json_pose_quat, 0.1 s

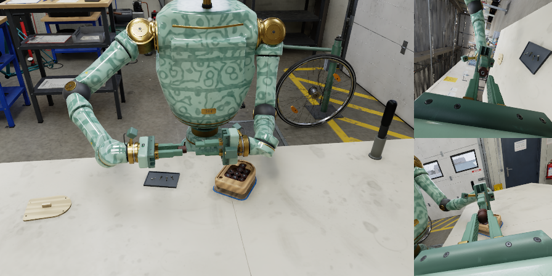R 475 -133 165, 0 100 0, 100 0 0, 20. L 474 -68 165, -1 -100 0, 1 0 -100, 18. Camera 1355 -145 756, -84 10 -53, 11 99 0
{"right": {"position": [0.475, -0.133, 0.165], "rotation": [0.499, -0.499, -0.501, -0.500], "gripper": 0.020}, "left": {"position": [0.474, -0.068, 0.165], "rotation": [0.000, -0.005, -0.708, 0.706], "gripper": 0.018}}

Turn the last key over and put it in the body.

{"right": {"gripper": 0.013}, "left": {"position": [0.474, -0.071, 0.166]}}
